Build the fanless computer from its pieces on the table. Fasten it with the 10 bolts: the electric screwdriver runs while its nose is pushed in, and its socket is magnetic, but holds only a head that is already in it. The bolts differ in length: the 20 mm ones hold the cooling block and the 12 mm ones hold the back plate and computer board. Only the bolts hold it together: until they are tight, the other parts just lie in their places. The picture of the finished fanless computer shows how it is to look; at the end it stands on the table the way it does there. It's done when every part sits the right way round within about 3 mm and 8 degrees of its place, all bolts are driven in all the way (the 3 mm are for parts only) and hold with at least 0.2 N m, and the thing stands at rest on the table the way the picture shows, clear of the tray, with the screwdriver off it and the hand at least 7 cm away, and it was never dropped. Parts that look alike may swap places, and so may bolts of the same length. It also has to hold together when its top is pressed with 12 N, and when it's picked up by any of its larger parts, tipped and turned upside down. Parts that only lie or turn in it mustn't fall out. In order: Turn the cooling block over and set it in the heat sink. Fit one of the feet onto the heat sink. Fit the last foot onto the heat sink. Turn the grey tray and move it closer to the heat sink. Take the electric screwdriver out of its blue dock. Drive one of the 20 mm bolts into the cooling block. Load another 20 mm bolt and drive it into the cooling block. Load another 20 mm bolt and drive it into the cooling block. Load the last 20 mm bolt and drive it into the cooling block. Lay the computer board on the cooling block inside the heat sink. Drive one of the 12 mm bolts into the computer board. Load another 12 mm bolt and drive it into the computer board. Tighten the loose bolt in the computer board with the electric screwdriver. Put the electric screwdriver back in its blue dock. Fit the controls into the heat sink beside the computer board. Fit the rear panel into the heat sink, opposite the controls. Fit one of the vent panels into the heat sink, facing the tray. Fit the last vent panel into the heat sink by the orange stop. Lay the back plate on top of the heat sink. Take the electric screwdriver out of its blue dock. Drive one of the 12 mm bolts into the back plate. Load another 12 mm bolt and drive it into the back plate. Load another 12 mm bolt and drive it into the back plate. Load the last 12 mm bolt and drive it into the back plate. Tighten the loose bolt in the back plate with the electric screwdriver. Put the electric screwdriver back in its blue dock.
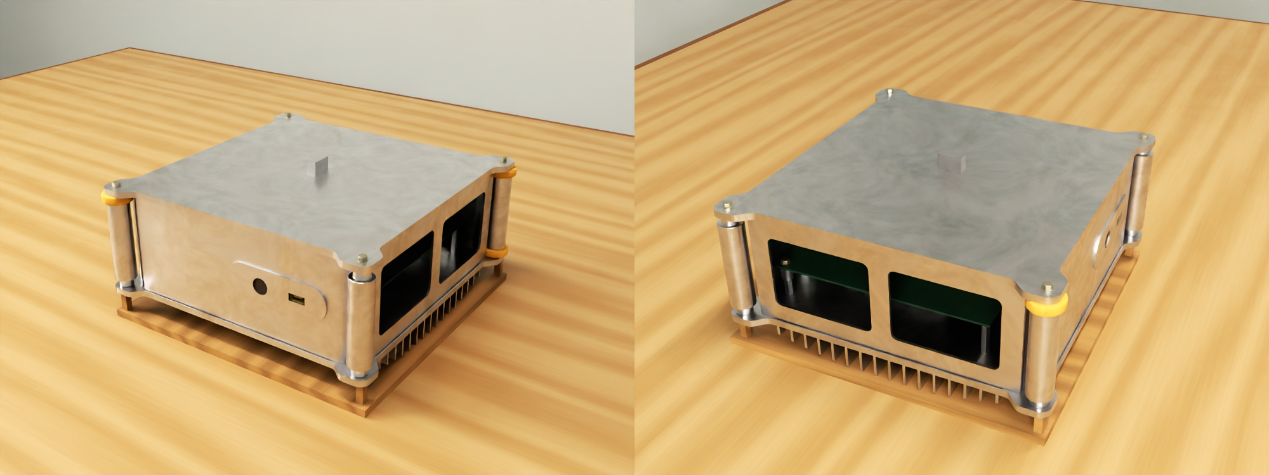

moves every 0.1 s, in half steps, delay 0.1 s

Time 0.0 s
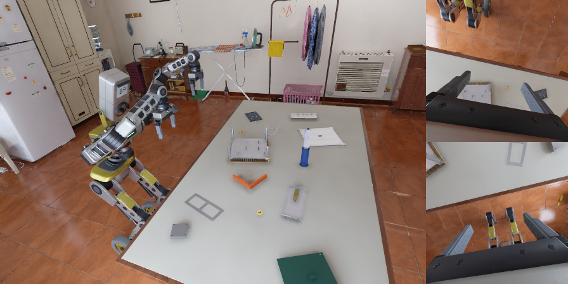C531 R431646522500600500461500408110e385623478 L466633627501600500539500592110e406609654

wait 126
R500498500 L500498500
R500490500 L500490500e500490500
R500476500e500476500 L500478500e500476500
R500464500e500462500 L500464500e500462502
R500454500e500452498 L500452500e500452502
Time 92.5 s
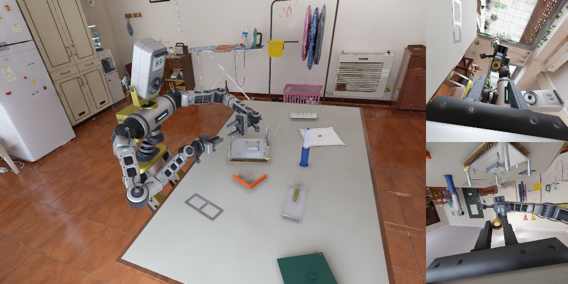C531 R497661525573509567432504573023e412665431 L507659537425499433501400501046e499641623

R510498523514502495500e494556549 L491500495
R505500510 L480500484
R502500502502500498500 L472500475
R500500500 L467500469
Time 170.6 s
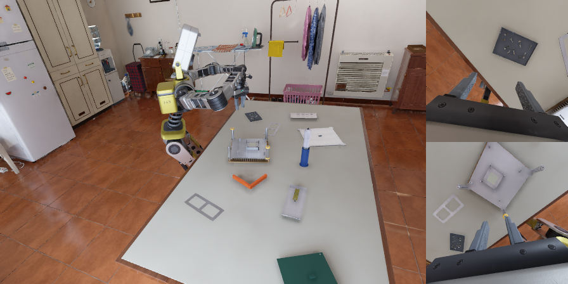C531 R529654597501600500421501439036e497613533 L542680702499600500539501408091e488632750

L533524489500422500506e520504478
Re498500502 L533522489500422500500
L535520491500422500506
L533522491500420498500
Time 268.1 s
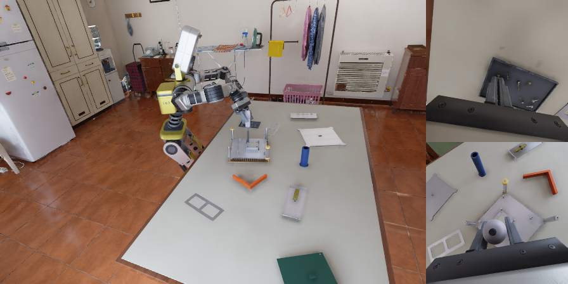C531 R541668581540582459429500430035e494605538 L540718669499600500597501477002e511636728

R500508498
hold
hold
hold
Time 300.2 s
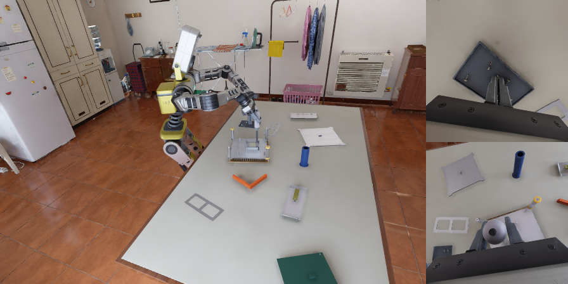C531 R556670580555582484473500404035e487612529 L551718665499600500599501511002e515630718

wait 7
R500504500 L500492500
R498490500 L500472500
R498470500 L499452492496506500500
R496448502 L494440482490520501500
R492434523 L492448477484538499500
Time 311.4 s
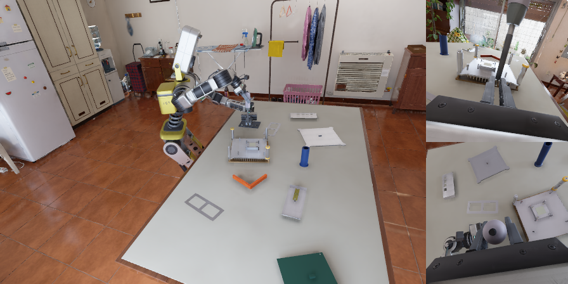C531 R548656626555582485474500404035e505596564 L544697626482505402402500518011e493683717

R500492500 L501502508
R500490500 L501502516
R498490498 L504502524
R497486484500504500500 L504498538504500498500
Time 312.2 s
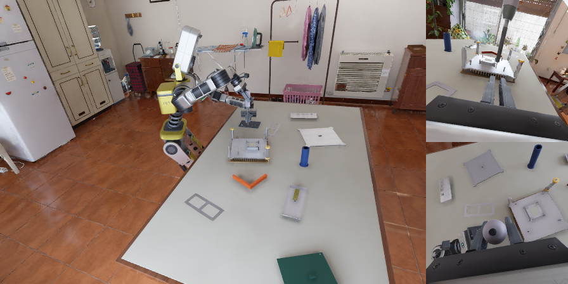C531 R547652618553582481467500406035e502595559 L544696638482514403402501518011e492679727

R487516403500526502500 L473452577550506479500
R489512403500526500500 L473448579552506479500
R487508403500526500500e460512439 L471446579552508479500
R485506403500526500500 L471444579554508479500
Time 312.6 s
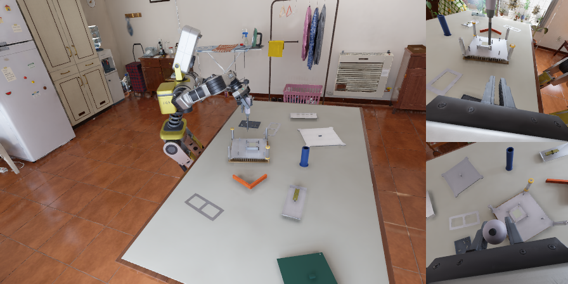C531 R544655597549583472451500413035e496598545 L538685655484550415403509523011e490662746

R487506405498524500500 L471442579554510481500
R487508409498522498500 L473442579555512483500
R484510417498522498500 L473442579555512485500
R488508439500518500500 L471440581555512485500
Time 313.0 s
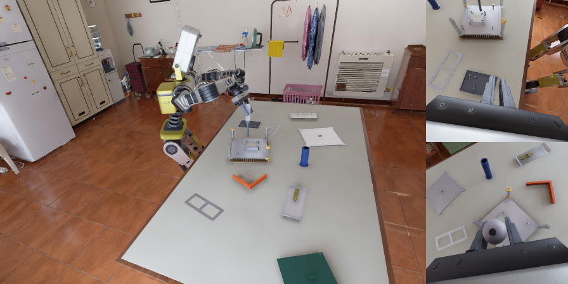C531 R541657577543583464436500423035e487603532 L532673672489581443407512534011e489645754

R492504461500510500500 L472438585555512485500
R496500480 L474442583551512487500
R497500494498502500500 L475446573547512492500e500438502
Re500492504 L481456556538510494500e498440500
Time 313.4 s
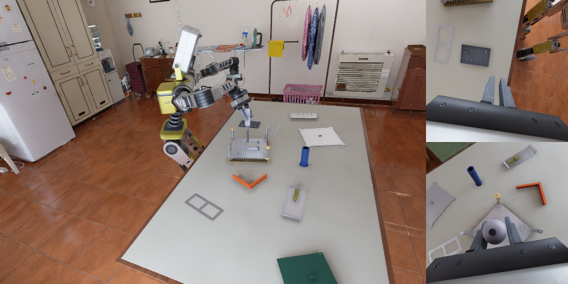C531 R540659567540582460429500429035e481606527 L526660690497598479411507545011e489633756

R500498502500500500500 L489470537526508498500e496452500
L494486519514504499500
L499490506506502499500
hold
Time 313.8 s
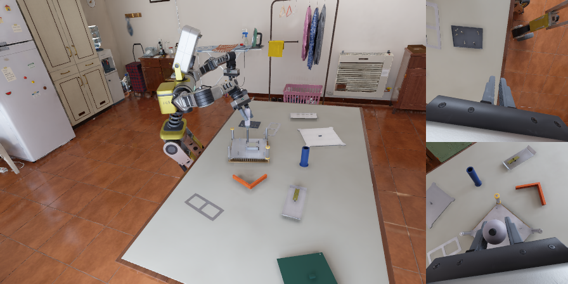C531 R540658567540582459429500430035e481605527 L523654699500600500413500550011e488624756

hold
hold
hold
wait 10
R500502500
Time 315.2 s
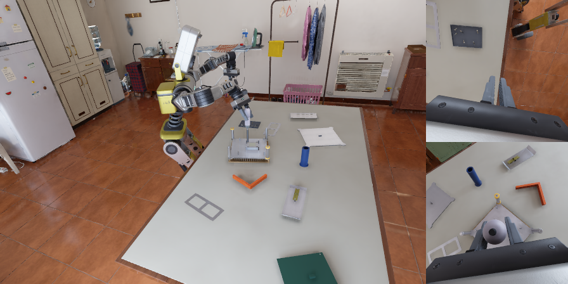C531 R540658567540582459429500430035e481605527 L523653699499600500414499550011e488623756

R500506500
R498508500
R498508500
R500508500
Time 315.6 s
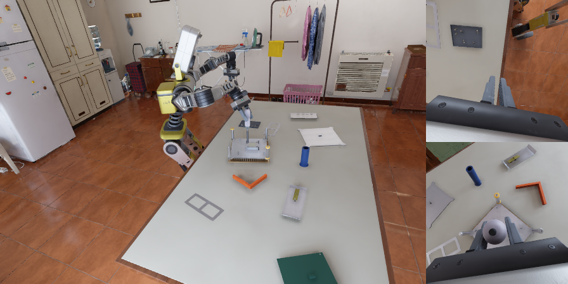C531 R539660567540582459429500430035e482605527 L523653699499600500414499550011e488623756

R500510498
R500510500
R498508500
R498506500
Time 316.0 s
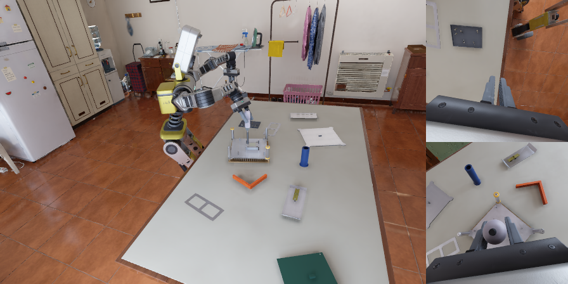C531 R539662567540582459429500430035e482606527 L523653699499600500414499550011e488623756

R500504500
R500502502
R500500502
hold
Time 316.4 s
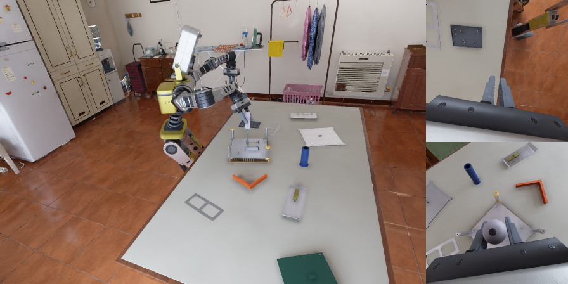C531 R539664567540582459429500430035e482607527 L523653699499600500414499550011e488623756

R500500500
hold
R500502500
hold
R500502500
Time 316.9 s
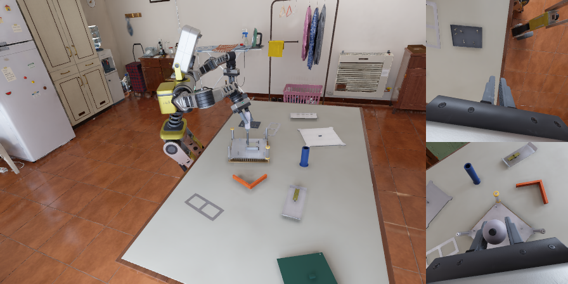C531 R540664567540582459429500430035e482607527 L523653699499600500414499550011e488623756

R500504500
R500506500
R500508502
R500510502
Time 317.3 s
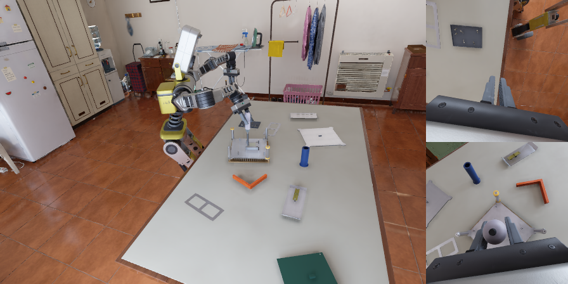C531 R540665567540582460429500430035e483608527 L523653699499600500414499550011e488623756

R500510500
R498508500
R498508500
R498512500
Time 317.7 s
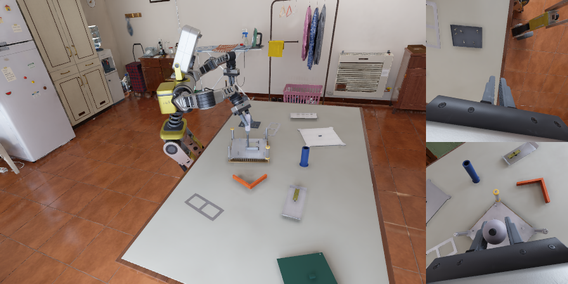C531 R540667567540582459429500430035e483608527 L523653699499600500414499550011e488623756

R500512498
hold
R500508498
hold
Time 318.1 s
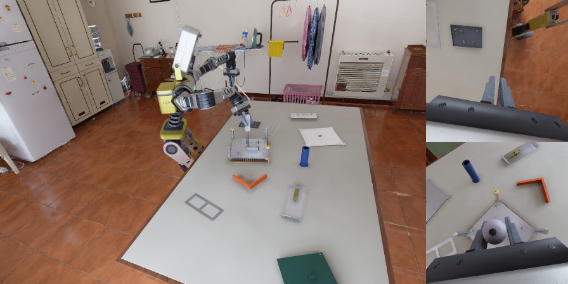C531 R539668567540582459429500430035e483609527 L523653699500600500414499550011e488623756

R498510500
hold
hold
hold
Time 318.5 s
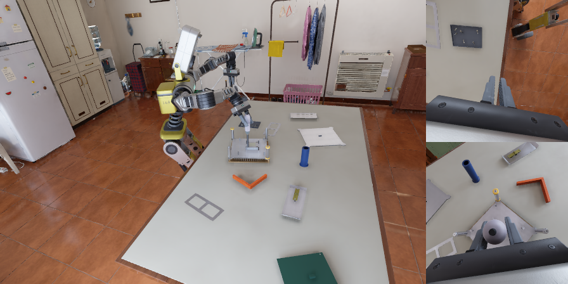C531 R539668567540582459429500430035e484609527 L523653699499600500414499550011e488624756

hold
hold
R500510498
hold
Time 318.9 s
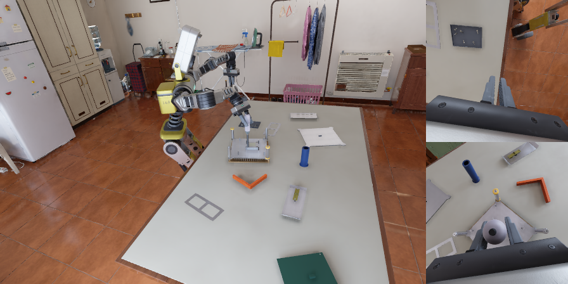C531 R539668567540582459429500430035e484609527 L523653699500600500414499550011e488623756

hold
hold
hold
hold
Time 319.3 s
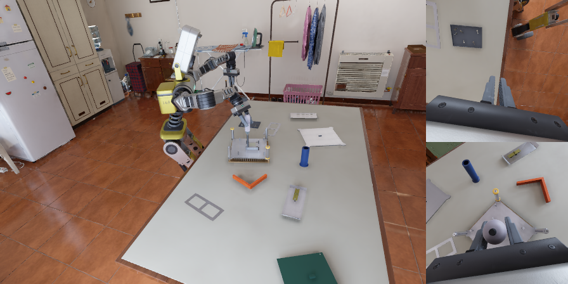C531 R539668567540582459429500430035e484609527 L523653699500600500414499550011e488623756

hold
hold
hold
hold
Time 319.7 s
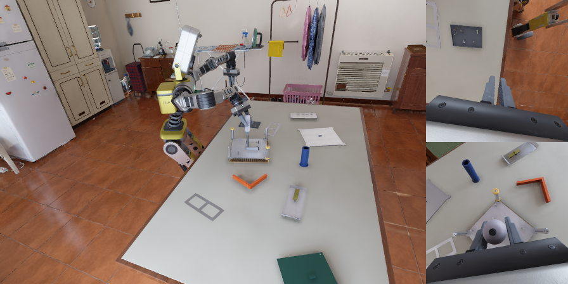C531 R539668567540582459429500430035e484609527 L523653699500600500414499550011e488623756

R500510498
hold
hold
R498508500
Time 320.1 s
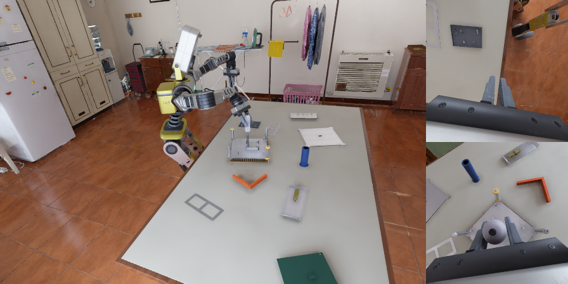C531 R539669567540582459429500430035e484609527 L523653699500600500414499550011e488623756

hold
hold
R500510498
hold
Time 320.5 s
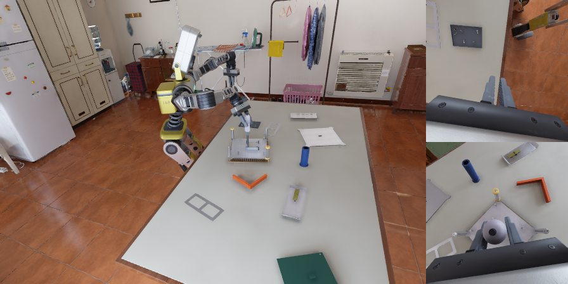C531 R539669567540582459429500429035e484609527 L523653699500600500414499550011e488623756

hold
hold
hold
hold
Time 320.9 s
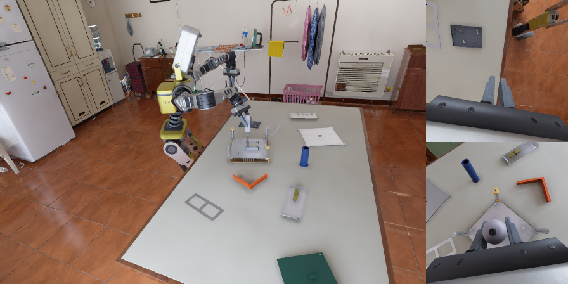C531 R539669567540582459429500430035e484609527 L523653699500600500414499550011e488623756

hold
hold
R498510500
hold
